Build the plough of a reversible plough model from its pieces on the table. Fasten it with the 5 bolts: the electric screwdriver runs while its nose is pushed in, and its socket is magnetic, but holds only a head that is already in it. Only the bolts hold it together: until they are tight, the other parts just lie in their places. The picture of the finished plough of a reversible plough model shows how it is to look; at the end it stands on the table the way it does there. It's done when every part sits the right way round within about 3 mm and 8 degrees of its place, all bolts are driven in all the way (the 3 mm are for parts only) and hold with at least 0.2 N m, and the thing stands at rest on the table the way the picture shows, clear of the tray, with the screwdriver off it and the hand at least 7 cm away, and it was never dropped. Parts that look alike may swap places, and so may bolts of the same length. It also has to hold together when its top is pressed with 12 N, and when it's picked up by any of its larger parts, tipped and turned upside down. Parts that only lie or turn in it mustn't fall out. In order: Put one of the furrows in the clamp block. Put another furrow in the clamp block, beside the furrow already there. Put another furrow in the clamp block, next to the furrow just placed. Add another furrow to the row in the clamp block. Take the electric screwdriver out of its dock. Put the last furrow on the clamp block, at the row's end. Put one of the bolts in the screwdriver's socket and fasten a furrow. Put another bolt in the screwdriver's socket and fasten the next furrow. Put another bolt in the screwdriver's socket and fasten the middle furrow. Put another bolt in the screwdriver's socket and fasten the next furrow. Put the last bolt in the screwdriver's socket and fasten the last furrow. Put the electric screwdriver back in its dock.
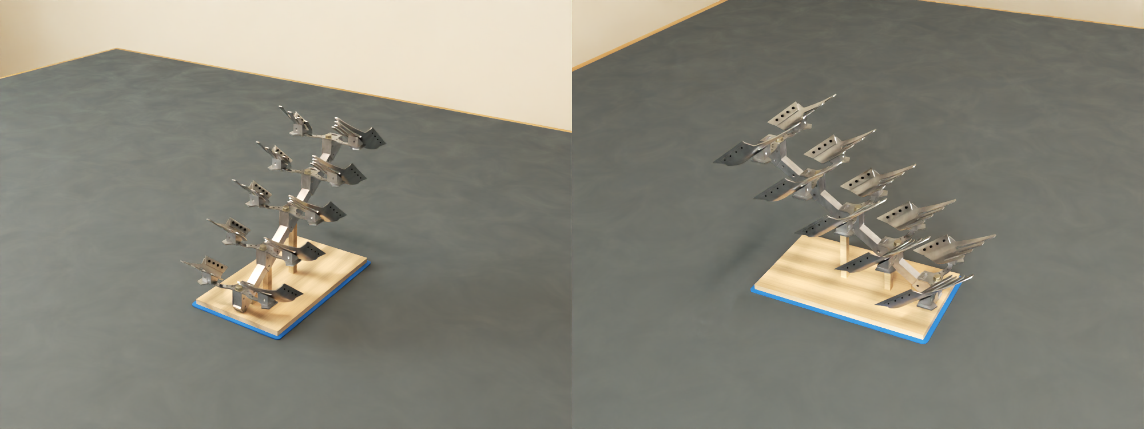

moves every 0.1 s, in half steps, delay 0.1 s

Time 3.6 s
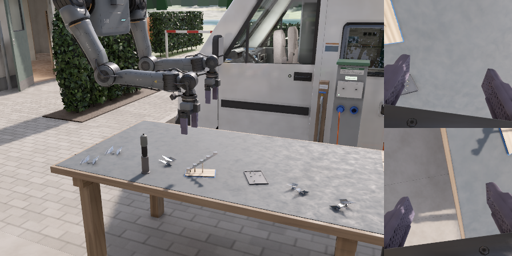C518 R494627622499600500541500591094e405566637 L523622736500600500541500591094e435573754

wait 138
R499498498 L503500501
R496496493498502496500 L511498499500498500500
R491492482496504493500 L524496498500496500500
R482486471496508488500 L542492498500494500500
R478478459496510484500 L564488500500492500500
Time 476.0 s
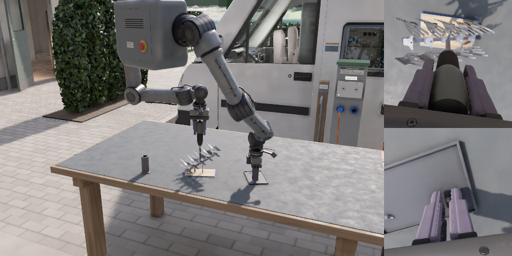C518 R574703654501600500493500400011e546593593 L506651680500600500401500515037e423604704

hold
L499498498
L500498500
hold
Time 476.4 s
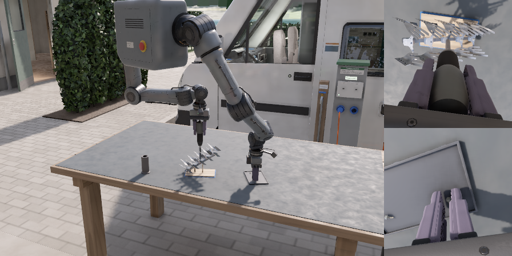C518 R574703654501600500493500400011e546593593 L506651679500600500401500515037e423604705

hold
hold
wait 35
R500502500500502500500 L500500500
R502502499500504500500 L500502500
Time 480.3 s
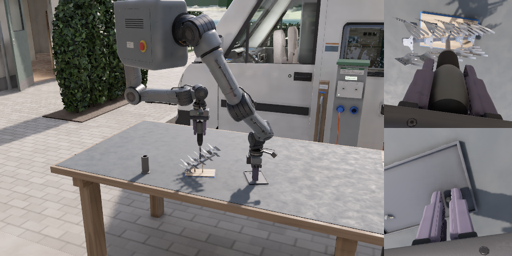C518 R575703654501600500492500400011e546593594 L506651679500600500401500515037e423604705

R504500500500504500500 L500504500
R503502501 L501508502
R500506500 L500512500
R497508499 L500510500
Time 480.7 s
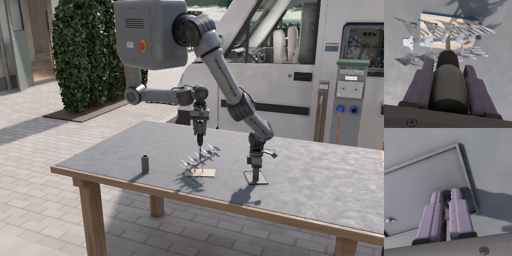C518 R575703654501600500490500400011e546593594 L507652680500600499401500515037e423604704

R500508500 L498510501
R500506500 L498508501
R500504500
R499504498500502500500
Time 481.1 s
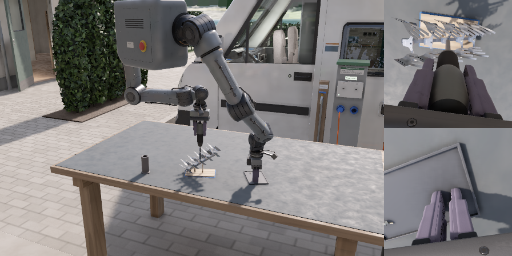C518 R575705654501600500490500400011e546594595 L506652680500600499401500515037e423604703

R500502500 L499508498
hold
R500502500500500500489 L500510500
hold
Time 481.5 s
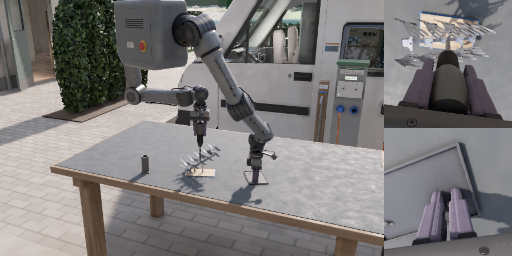C518 R575705654500600500490500401011e546594595 L507652679500600500401500515037e424604704

hold
hold
hold
hold
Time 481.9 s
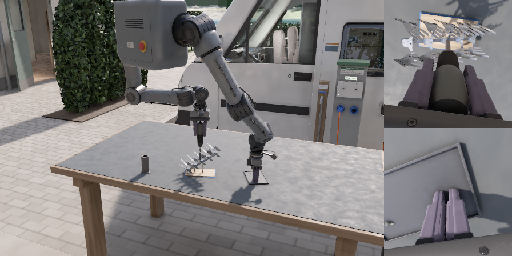C518 R575705654500600500490500401006e546594595 L507653679499600500401499515037e424604703

hold
hold
L498508501
hold
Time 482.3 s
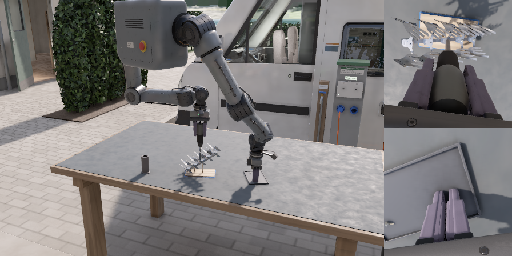C518 R575705654500600500490500401006e546594595 L507653680500600500401500515037e423604703

L498508501
hold
hold
hold
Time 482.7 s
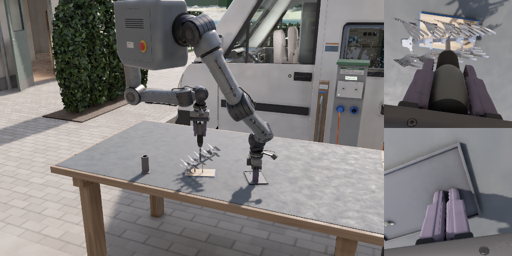C518 R575705654501600500490500401006e546594595 L506653680500600499401500515037e423604703

L497508499
hold
hold
hold
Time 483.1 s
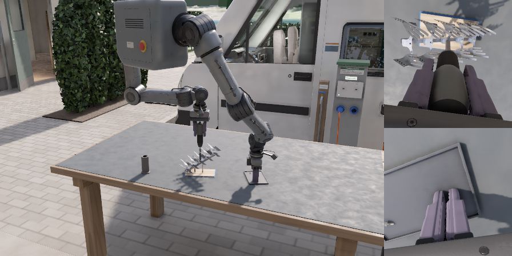C518 R575705654501600500490500401006e546594595 L506653680500600499401500515037e423604703

hold
hold
hold
hold
